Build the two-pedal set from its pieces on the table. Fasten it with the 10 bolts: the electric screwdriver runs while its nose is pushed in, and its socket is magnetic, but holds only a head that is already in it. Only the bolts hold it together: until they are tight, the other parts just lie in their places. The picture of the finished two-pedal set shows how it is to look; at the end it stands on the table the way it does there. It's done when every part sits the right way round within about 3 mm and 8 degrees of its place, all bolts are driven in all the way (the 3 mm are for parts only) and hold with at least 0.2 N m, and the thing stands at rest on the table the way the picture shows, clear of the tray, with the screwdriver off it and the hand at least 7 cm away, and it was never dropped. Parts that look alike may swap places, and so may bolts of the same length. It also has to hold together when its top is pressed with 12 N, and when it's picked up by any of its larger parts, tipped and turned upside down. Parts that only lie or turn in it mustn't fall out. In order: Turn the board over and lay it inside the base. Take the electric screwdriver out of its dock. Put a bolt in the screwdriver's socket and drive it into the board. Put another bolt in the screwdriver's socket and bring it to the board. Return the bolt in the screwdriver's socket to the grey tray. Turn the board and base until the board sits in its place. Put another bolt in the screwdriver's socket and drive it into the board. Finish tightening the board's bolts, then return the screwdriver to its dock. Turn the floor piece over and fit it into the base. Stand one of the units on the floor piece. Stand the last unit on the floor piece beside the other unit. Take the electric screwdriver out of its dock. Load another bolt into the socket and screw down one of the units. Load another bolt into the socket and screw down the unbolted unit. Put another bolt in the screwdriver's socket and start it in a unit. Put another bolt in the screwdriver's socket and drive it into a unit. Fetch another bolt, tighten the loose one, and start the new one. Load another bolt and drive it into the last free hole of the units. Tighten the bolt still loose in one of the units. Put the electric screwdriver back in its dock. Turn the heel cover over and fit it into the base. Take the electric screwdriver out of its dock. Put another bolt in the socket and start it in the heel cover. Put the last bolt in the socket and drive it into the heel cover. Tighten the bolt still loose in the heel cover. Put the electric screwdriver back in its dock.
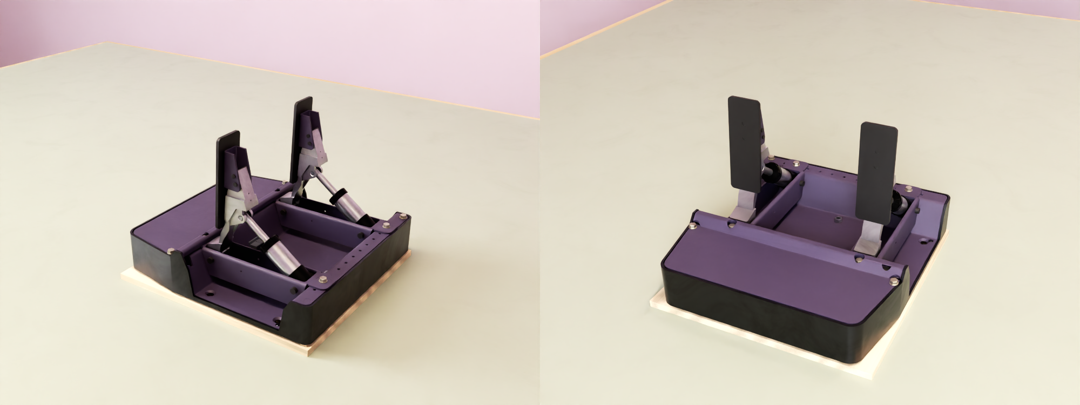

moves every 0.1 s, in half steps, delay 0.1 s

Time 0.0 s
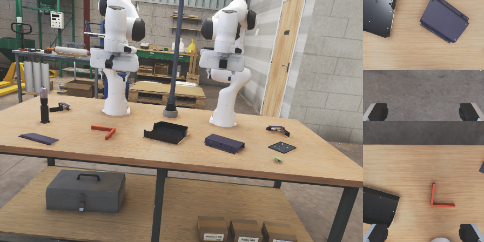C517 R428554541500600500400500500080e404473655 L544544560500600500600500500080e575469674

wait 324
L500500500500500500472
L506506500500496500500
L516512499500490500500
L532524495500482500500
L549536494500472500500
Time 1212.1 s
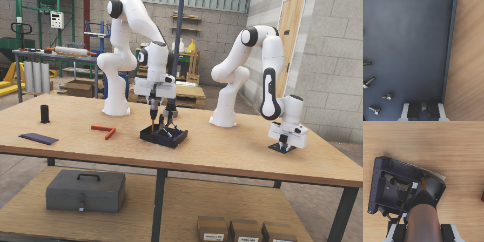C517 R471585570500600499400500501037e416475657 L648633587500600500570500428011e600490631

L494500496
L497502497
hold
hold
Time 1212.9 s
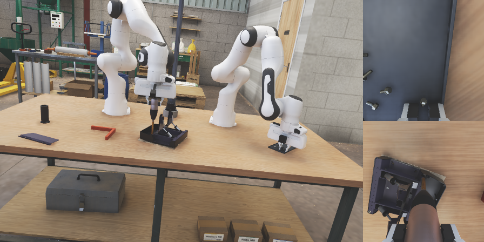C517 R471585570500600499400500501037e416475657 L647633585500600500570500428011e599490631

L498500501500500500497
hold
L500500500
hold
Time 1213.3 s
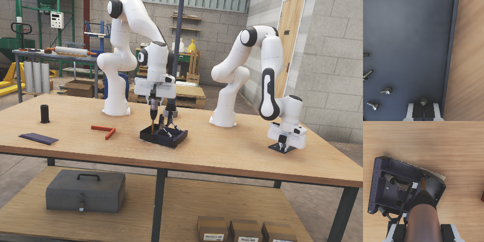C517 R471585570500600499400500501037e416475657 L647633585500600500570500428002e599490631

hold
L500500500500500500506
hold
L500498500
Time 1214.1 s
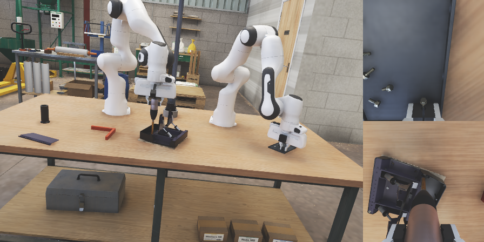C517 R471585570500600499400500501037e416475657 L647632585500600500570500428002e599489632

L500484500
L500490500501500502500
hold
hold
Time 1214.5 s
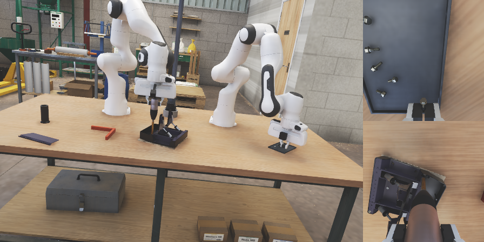C517 R471585570500600499400500501037e416475657 L647628586500600500570500428002e598487634

hold
hold
hold
hold
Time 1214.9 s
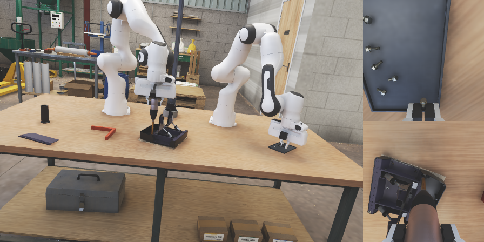C517 R471585570500600499400500501037e416475657 L647628585500600500570500428002e598487634

hold
hold
hold
hold
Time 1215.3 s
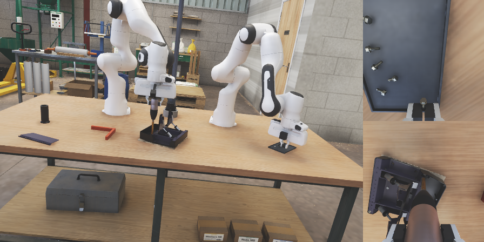C517 R471585570500600499400500501037e416475657 L647628585500600500570500428002e598487634

hold
hold
hold
hold
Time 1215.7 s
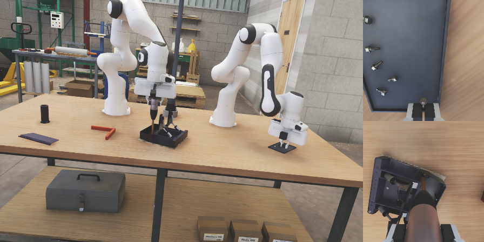C517 R471585570500600499400500501037e416475657 L647628585500600500570500428002e598487634

hold
hold
hold
hold
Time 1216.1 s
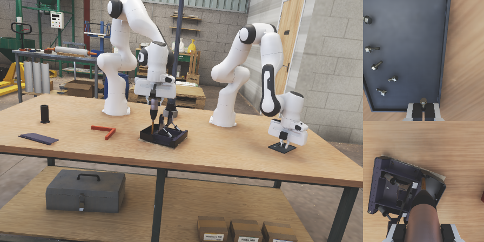C517 R471585570500600499400500501037e416475657 L647628585500600500570500428002e598487634

hold
hold
hold
hold
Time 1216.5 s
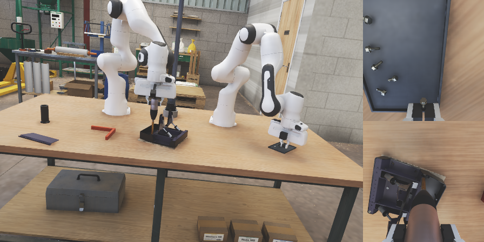C517 R471585570500600499400500501037e416475657 L647628585500600500570500428002e598487634

hold
hold
hold
hold
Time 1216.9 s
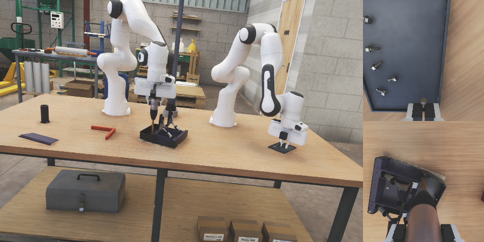C517 R471585570500600499400500501037e416475657 L647628585500600500570500428002e598487634

hold
hold
hold
hold
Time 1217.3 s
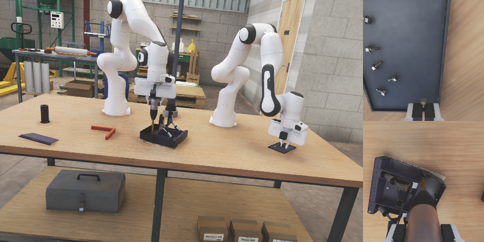C517 R471585570500600499400500501037e416475657 L647628585500600500570500428002e598487634

hold
hold
hold
hold
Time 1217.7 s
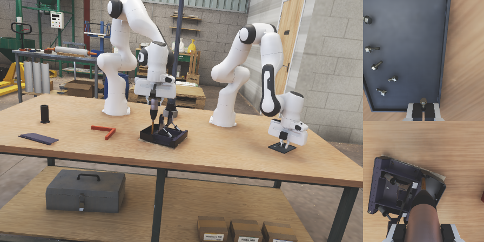C517 R471585570500600499400500501037e416475657 L647628585500600500570500428002e598487634

hold
hold
hold
hold
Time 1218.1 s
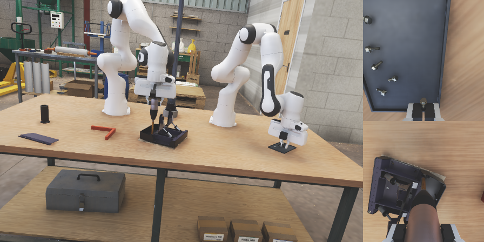C517 R471585570500600499400500501037e416475657 L647628585500600500570500428002e598487634

hold
hold
R501506502 L496496501500498500490
L487490500501492502500
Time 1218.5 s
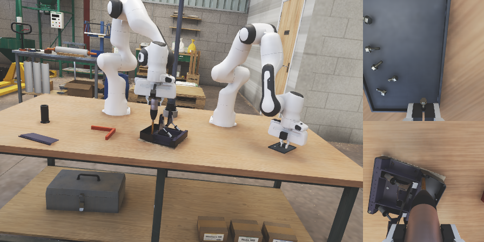C517 R471585570500600499400500501037e416475657 L647628585500600500570500428002e598487634

R501508502 L472480499499484504500
L451472500501472508500
R500510500 L432462500504458511500
R498510501 L417458499506448517500
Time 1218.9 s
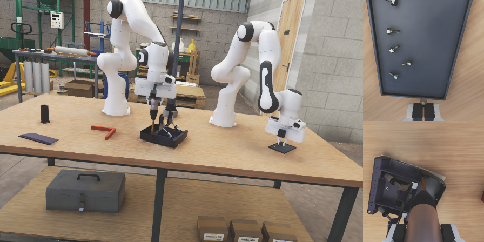C517 R471585570499600499400499501037e416475657 L641624585497600499578502438002e595484637

L411456499508442518500
L409458500511440519500
L408460498513438519500
L408464498513438519500
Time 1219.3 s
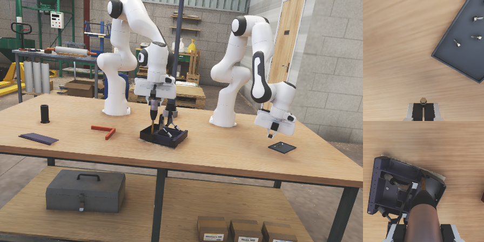C517 R471585570500600499400500501037e416475657 L623615585484599501596515476002e588477647

R501508502 L406464499515440520500
R501510502 L405464501517442519500
L403464502520442521500
L404464499522442520500
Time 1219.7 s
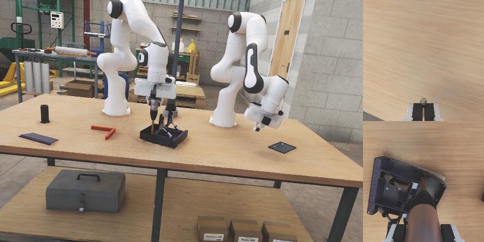C517 R471585570499600499400499501037e416475656 L603607585471596501593528523002e585473657

L406464499526442519500
L406464499528444520500
L404466499528444520500
L404466499530446519500
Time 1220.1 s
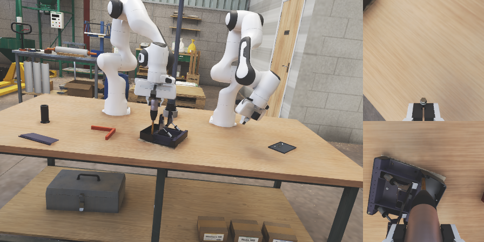C517 R471585570499600499400499501037e416475656 L583600585458591502569531566002e582470665

L404466499532446519500
L403466500534448520500
L407468501534450518500
L418470501531456517500
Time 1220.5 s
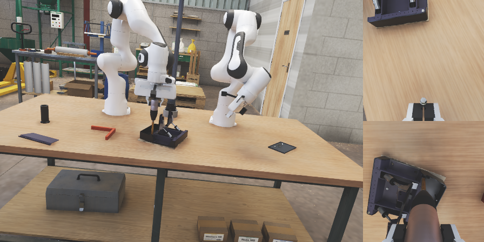C517 R471585570499600499400499501037e416475656 L562593585445584502532519593002e580469670

R501506502 L433476502526466514500
R501504502 L453484499518476511500
R501502502 L472492499511486507500
R501500502 L489496500
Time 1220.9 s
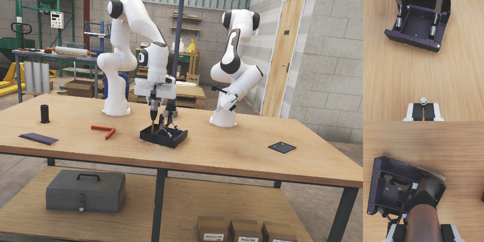C517 R471585570499600499400499501037e416475657 L549588585438578502506503600002e579469672

R498498501
hold
R500498500 L500500500
hold
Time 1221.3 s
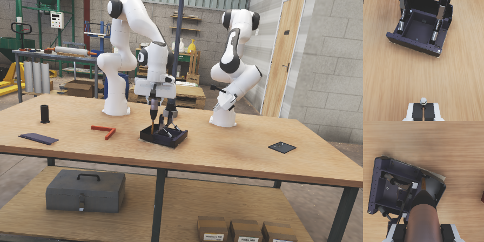C517 R471585570500600499400500501037e416475657 L547587585436577502502500600002e579469672

hold
hold
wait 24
R501494502
R500490500
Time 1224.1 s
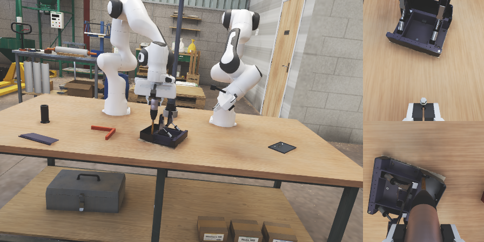C517 R471585570499600499400499501037e416475657 L547587585436577502502500600002e579469672

R500480500
R498466501
R498454501
R498438501
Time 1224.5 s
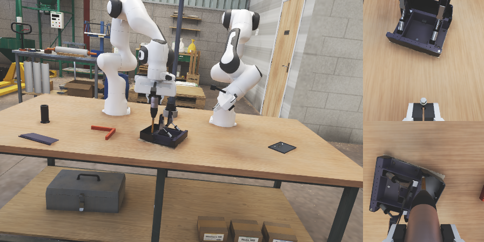C517 R471581570500600499400500501037e415474659 L547587585436577502502500600002e579469672

R500422500
R504408501501500497500
R511404502501500496500
R521410505500500489500
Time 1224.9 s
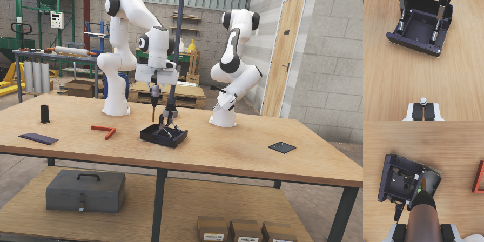C517 R471566570500600499400500501037e410471664 L547587585436577502502500600002e579469672

R534422512500500483500
R551436518500500475500
R565446524499500466500
R573460528500500462500
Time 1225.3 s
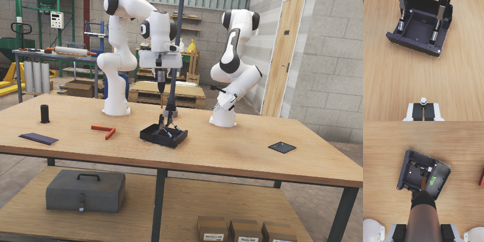C517 R478549572513599499401513501037e407470670 L547587585436577502502500600002e579469672

R578472530499500460500
R583486531499500460500
R584496528499500460500
R581510525500500462500
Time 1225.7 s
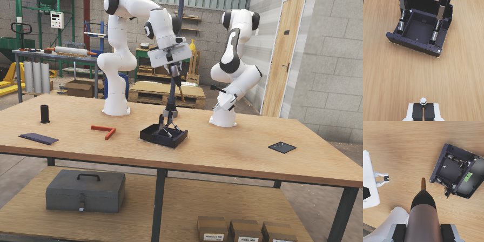C517 R495543579540592499408540501037e406469673 L547587585436577502502500600002e579469672

R573520521498502465500
R559532518499502473500
R545536514500500481500
R528532507500500489500
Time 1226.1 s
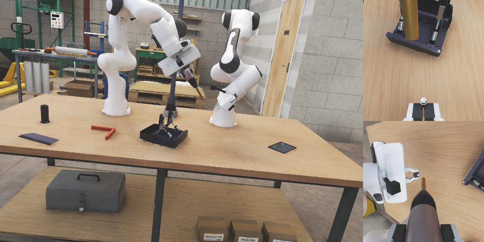C517 R509545583560580498420560501037e409470671 L547587585436577502502500600002e579469672

R514522504500500494500
R505510502
hold
hold
